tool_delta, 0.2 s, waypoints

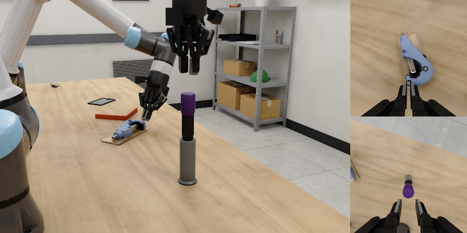R 31 107 781, 0 100 0, 64 0 -77, 28. L -101 341 1177, -30 87 -39, -73 5 68, 6. Camera 1163, 0 29 96, 100 0 0

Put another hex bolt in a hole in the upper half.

L500501501500500500514
